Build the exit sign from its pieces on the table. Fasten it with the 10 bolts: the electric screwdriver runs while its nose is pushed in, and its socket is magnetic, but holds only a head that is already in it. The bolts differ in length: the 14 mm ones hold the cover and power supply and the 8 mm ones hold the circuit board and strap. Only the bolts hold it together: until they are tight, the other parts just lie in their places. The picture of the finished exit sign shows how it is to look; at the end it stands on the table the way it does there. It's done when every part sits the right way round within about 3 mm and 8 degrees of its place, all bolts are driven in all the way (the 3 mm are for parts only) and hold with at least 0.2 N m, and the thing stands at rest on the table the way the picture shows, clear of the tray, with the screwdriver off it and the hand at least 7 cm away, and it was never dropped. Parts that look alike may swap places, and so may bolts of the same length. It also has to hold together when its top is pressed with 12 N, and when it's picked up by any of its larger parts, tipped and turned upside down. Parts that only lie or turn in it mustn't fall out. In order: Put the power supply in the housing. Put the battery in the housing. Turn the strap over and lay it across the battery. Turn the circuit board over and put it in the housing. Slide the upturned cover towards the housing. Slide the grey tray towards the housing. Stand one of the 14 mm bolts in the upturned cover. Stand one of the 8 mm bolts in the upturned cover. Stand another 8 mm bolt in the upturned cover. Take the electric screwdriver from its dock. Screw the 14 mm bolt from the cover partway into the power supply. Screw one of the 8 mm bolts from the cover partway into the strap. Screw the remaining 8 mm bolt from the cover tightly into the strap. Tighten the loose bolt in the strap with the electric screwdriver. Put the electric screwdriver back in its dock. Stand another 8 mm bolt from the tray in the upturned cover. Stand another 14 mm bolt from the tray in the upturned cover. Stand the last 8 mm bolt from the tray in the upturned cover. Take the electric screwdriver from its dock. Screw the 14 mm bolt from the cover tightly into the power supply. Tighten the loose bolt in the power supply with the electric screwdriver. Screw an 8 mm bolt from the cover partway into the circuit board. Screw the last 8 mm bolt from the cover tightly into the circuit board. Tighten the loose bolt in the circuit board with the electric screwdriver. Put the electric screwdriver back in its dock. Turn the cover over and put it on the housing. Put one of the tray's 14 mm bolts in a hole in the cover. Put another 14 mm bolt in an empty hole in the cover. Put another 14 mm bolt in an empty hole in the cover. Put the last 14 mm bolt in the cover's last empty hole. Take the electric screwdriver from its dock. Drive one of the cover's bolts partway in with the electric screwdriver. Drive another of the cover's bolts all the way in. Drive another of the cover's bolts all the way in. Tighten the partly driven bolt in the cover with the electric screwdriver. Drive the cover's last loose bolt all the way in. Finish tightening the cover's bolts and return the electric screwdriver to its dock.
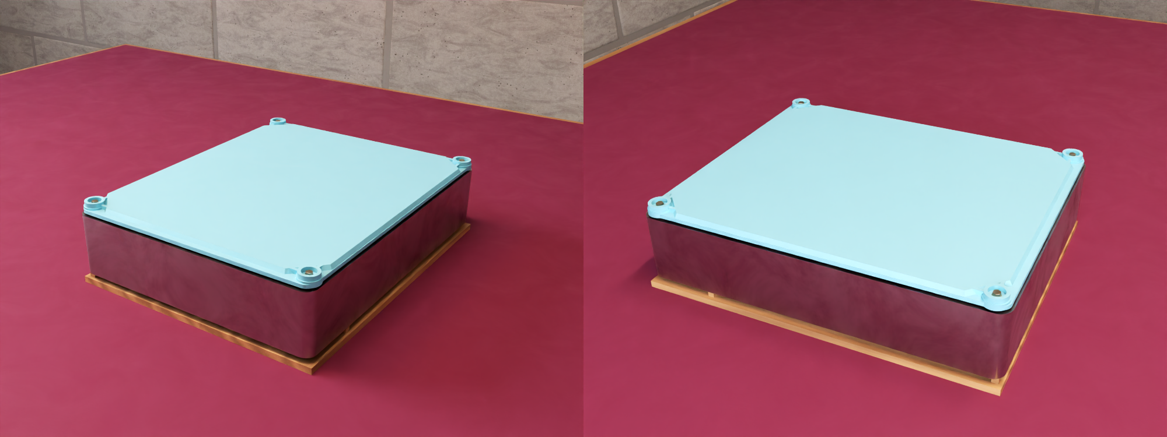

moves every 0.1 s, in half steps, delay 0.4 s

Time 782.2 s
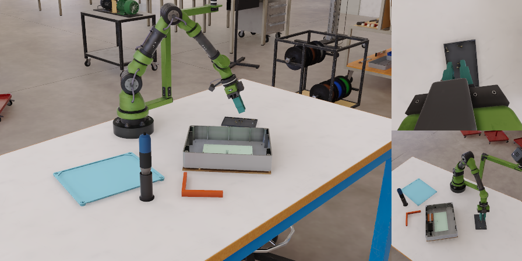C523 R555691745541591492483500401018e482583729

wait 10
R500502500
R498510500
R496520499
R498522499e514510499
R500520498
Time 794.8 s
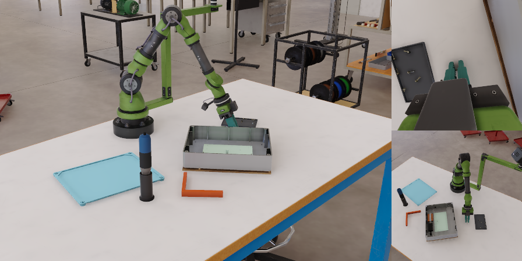C523 R546701715541591490475500403010e481583722

hold
hold
hold
R500500500500500500505
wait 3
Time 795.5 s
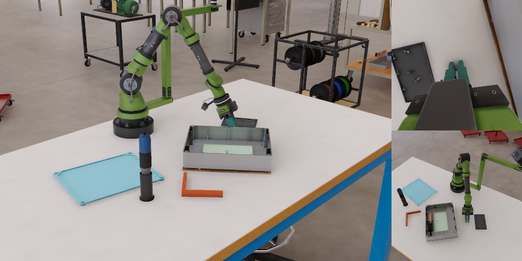C523 R546701715541591490475500403010e481583722

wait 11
R502498500500502500496
R502488500500504500500
R501480498498512500500
R501482496497528503506
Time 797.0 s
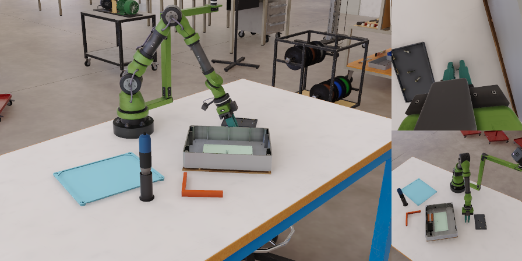C523 R546701715541591490475500403015e481583722

R500490498493542506500
R498492500491552506500
R496492499489560505500
R495490497486562503500e521516526
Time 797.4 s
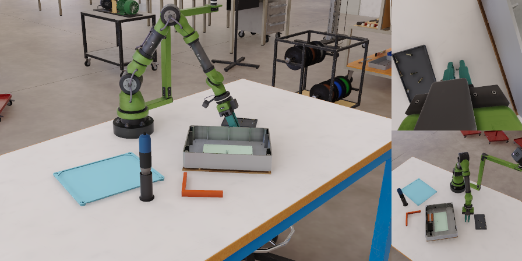C523 R546697714539591484464499407011e479582721

R493490498486560501500e528520512
R494490499485560497500e530522507
R494490499481560496500e533526509
R494490499478558493500e537532508
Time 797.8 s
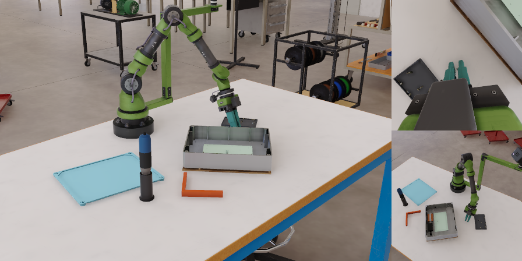C523 R546696714524590463429490430011e483584727

R496490499475556490500e537534510
R496490499472556486500e539538509
R496488499470552487500e538540512
R496488499472548488500e534538512
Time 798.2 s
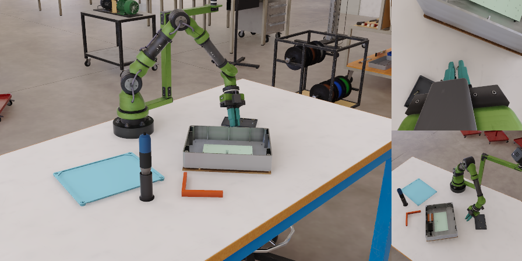C523 R544693714506583445406486469011e490589729

R496490501477540489500e529534510
R497492503484528492500
R496494501488518495500e513516501
hold
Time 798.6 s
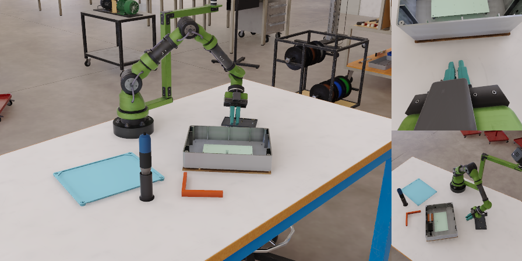C523 R544691714488570430401494510011e498598731

hold
hold
hold
hold
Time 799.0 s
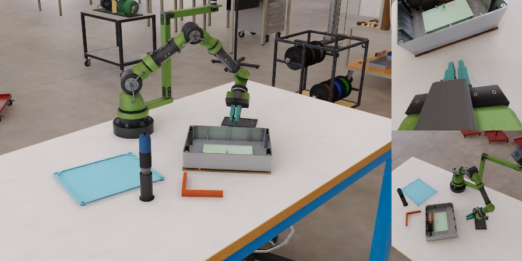C523 R543690714481564426403501526011e501602731

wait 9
R500504500500502500500
R500514500500504500500
R500522500500506500500
R500528500500508500500
R500530500500508500500
R500526500500506500500
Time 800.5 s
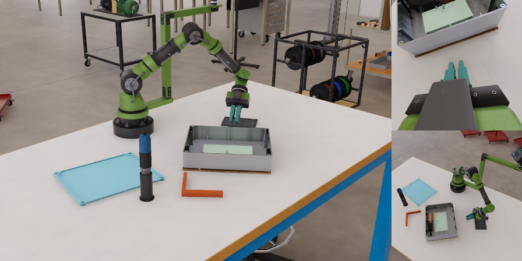C523 R543690714480564426404500526011e501603732

R500516500500504500500
hold
hold
R500500500
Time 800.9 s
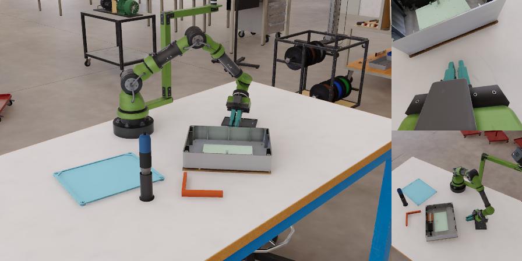C523 R543696714476564427405500532011e504607732

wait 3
R500504500
R500508500
R500510500
R502508500
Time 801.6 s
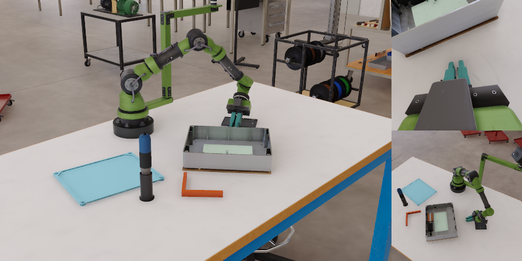C523 R543698714475564428405500533011e505608732

R502508500
R500508498
R500500500
hold
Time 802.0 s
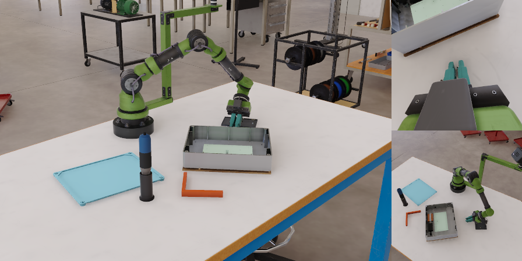C523 R543699714475564428406500533011e505609732

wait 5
R500500500500500500497
hold
hold
R500500498500500500507
hold
hold
R500500500500500500507
R500500500500500500507
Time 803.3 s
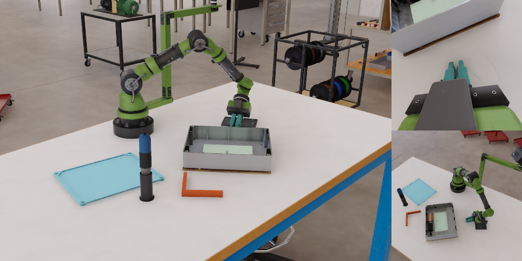C523 R543699714475564428405500533011e505609732

R500500500500500500507
hold
hold
R500500500500500500507
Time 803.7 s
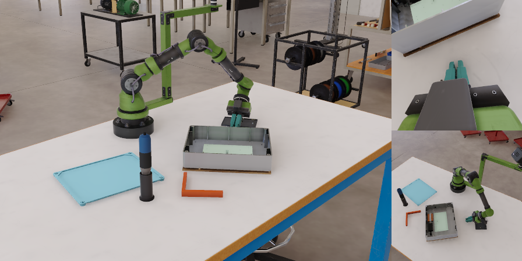C523 R543699714475564428405500533008e505609732

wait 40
R500492500500500500506
R500478500
R500454500
R500428500
R498410500
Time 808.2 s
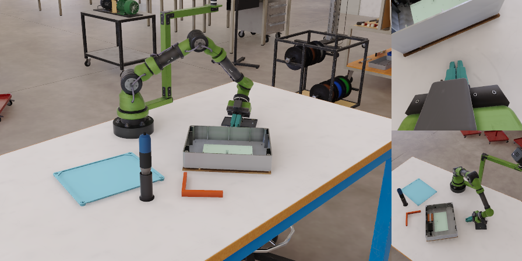C523 R543699714475564428405500533006e505609732

R496400501
R496396499e463454484
R500394498
R496396484502504501500
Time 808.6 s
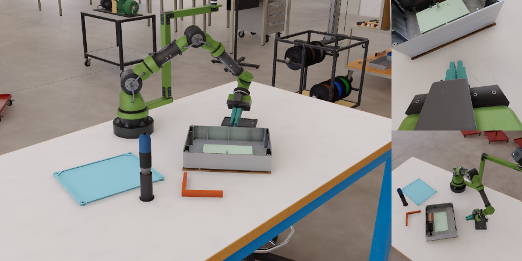C523 R543687714475565428405500532006e500600732

R490404465507506504500
R484424442512508505500
R479450421516510508500
R476472409521512509500
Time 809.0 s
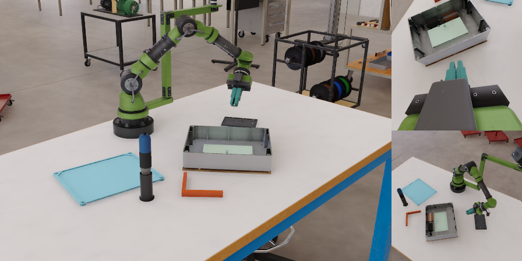C523 R542665713475565428406500533006e491591730

R477486403523514511500
R479496402523514511500
R480502400523514509500
R477504403523514509500
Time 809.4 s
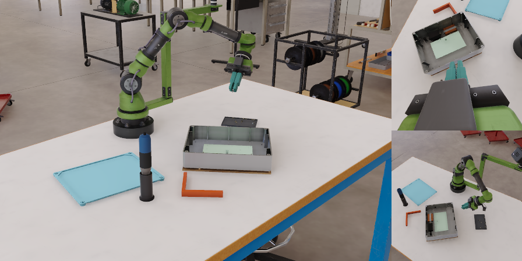C523 R539650699467571437408492539006e484585722

R473502404522514507500
R464500408524512505500
R452496411523512501500
R445496415522512499500
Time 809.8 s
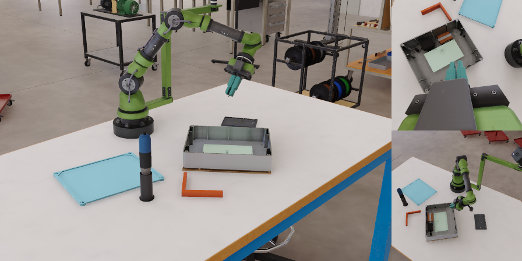C523 R534649678456577455414478545006e484586711

R441498415522512497500
R437500418521512495500
R434502421521510495500
R432502422521510495500
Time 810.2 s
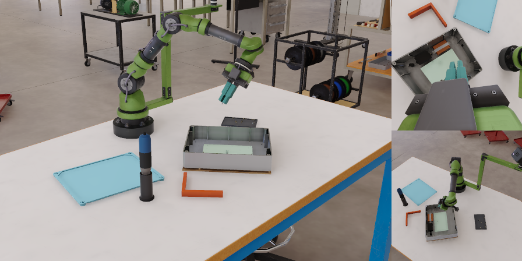C523 R525649658450582473419467549006e482586701

R430504420521510493500
R425504425520510491500
R421502435519510491500
R418502441516510490500
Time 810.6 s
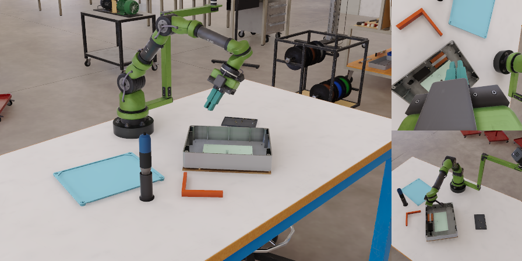C523 R511649641452587492422461549006e477587691

R413502447515510486500
R408500452515510484500
R403500457513510485500
R403500464511508485500e445502470
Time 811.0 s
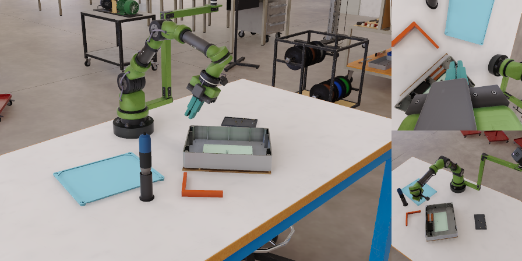C523 R494650625457590509423459549006e471590681

R405498471510508483500
R407496473510510483500
R407496471510510483500
R403498474510508481500
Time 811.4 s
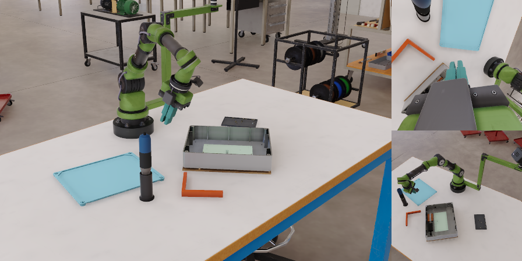C523 R474650615469593522422462551006e461590674

R403500480506508480500
R403500488504508481500
R401498497502508481500
R398500504500510482500
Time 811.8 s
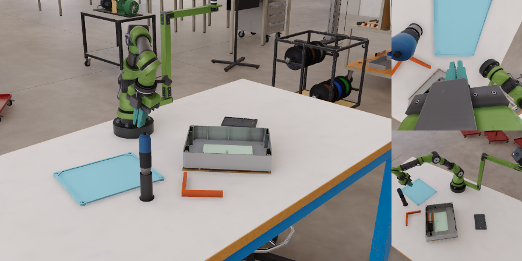C523 R453649609484594531421469553006e450592667

R393502507498510482500
R391502510498508482500
R396500512497508480500e445516495
R400506514497508480500e454524488
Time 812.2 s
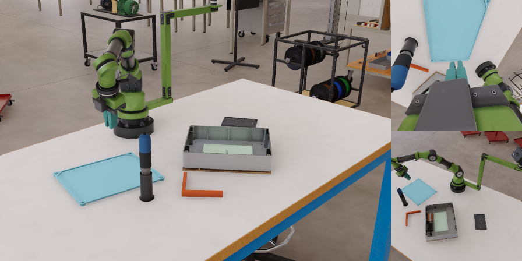C523 R432649607500594534421479557006e437593665

R402516511498508482500e456534480
R412534509496508484500e457544475
R426556507496506484500e465548473
R448580506497504488500e485546471
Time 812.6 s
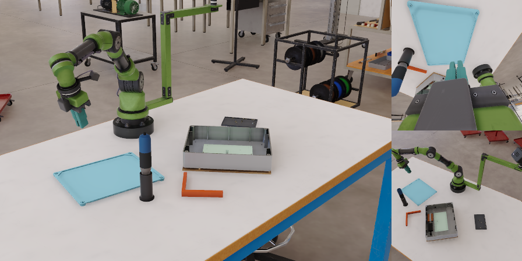C523 R409650610516594531423492563006e425597664

R471598507e511542469
R487606505500502500500e522538470
R496608501
R500602498
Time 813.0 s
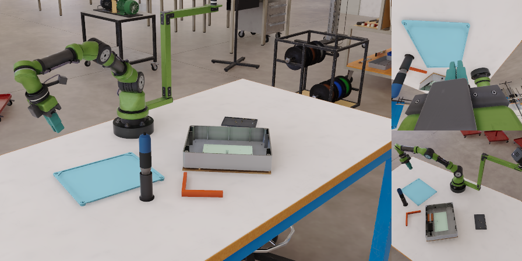C523 R391659612529591528426503567006e418606658

R500592498
R500576500
R498554500
R498532500
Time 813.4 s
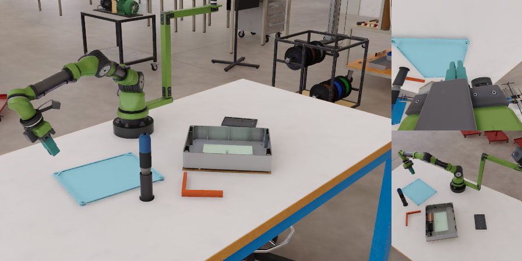C523 R388682612531591528427504568006e421615653

R498514500
hold
hold
hold
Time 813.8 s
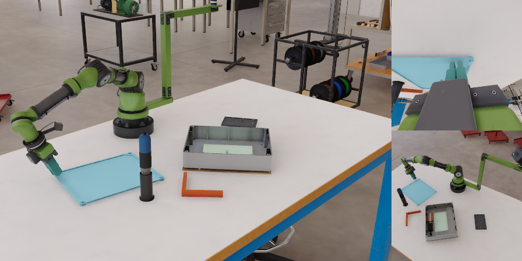C523 R388697612531591528427504568006e420620650

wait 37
R497502497
R494504493
R494506493
R497508497
R500506498
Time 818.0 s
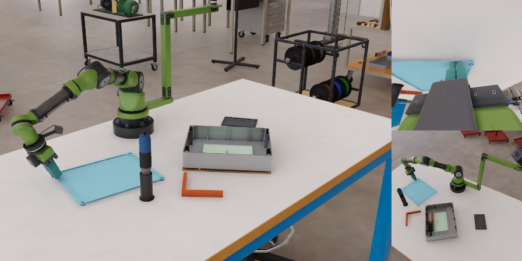C523 R388698612531591528427504568006e420621650

R500504498
R500504498
R500506500
R500506500
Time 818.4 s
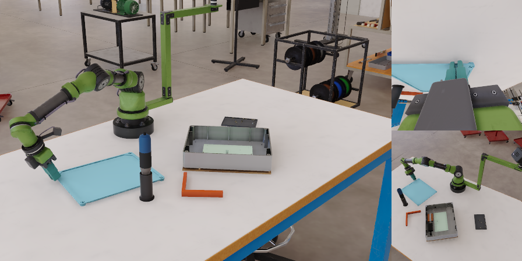C523 R387699611531591528427504568006e419623650

R500500500
hold
hold
hold
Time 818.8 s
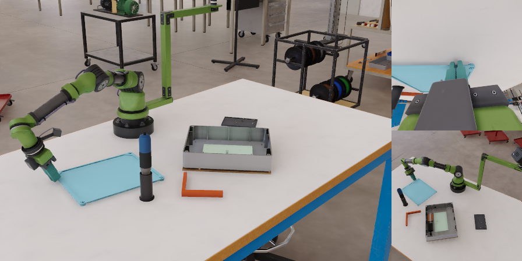C523 R387699611531591528427504568006e418623650

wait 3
R502500500500500500514
R502500500500500498508
hold
R498500500500500500500
hold
R500500500
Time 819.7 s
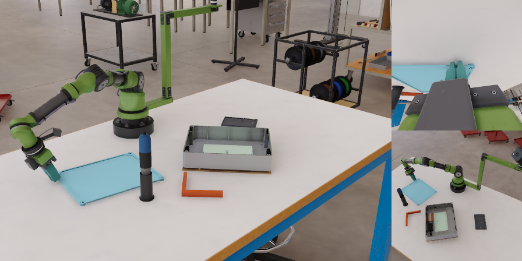C523 R387699611531591528427504568006e419623650

hold
hold
hold
hold
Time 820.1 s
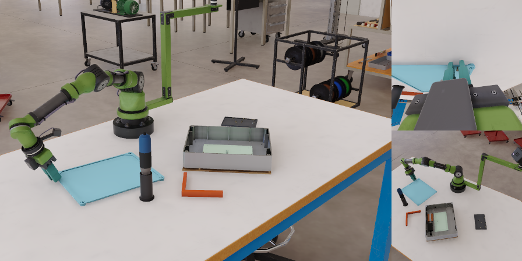C523 R387699611531591528427504568014e418623650

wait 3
R500500500495500505500
R500498500489500513500
R500494498484500518500
R500494498479500524500
R500496500475498526500
R500496500476498528500
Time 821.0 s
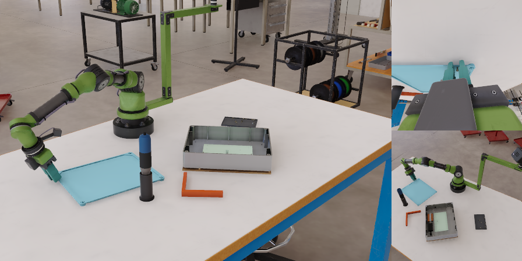C523 R387699611529592526426504568014e422620650

R500496500479500525500
R500496500484500518500
R499496502492500510500
hold
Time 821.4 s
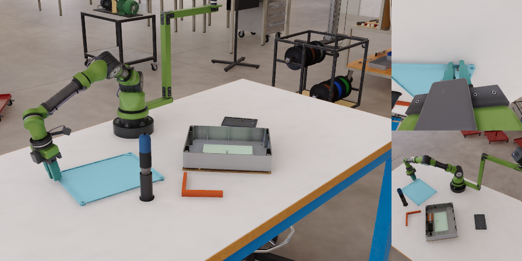C523 R387698611511599510425502567014e434608654

R500500500
hold
hold
hold
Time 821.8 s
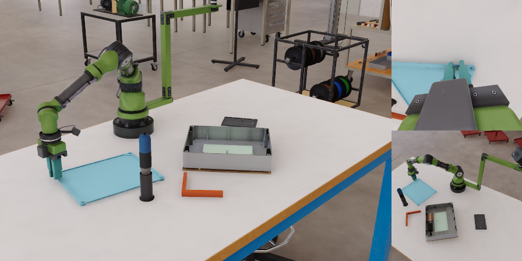C523 R387698611500600500425500567014e439604656

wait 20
R500500500500500500497
hold
hold
hold
R500500500500500500497
hold
R500500500500500500497
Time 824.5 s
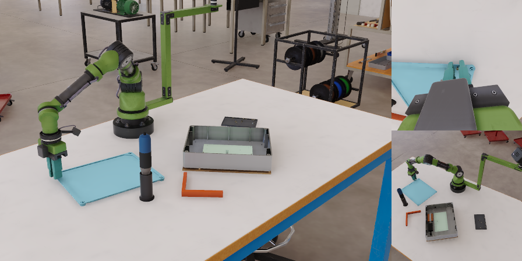C523 R387698611500600501425500567011e439605656

hold
hold
hold
hold
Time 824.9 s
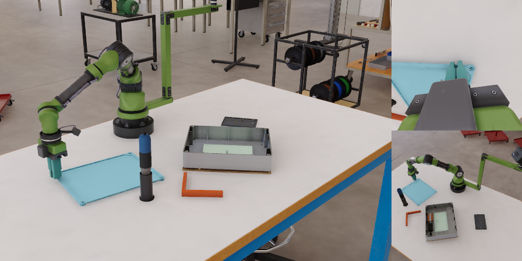C523 R387698611500600501425500567005e439605656

R500500500500500500507
hold
hold
hold
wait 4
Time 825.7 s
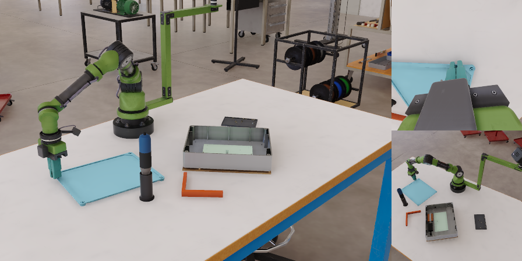C523 R387698611500600501425500567005e439605656

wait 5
R499496502500500500504
R496488507
R491484514500502500500
R486490526500506500500
R481496533500508500500
R483498531500506500500
R487498524502504500500
R493500512
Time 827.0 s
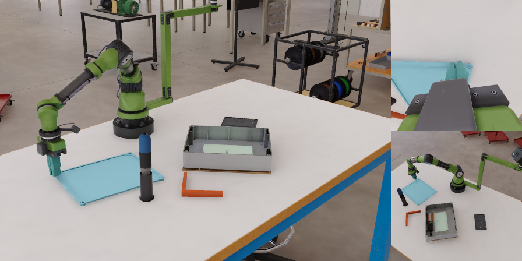C523 R385695613500600501426500567005e438602658

hold
R500500500
hold
hold
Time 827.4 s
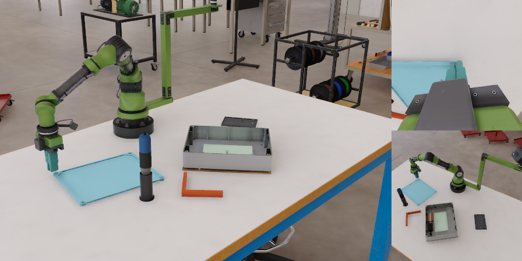C523 R382695619500600501429499570005e437600659

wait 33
R502504501
R502506501
R502508501
R500506502
hold
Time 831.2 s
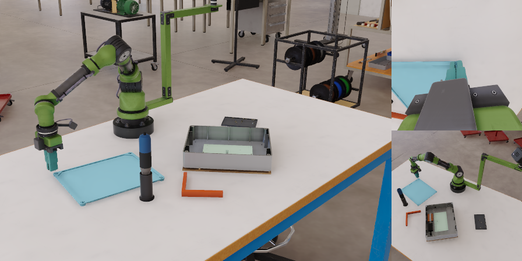C523 R382695619500600501429499571005e437600659

hold
hold
hold
hold
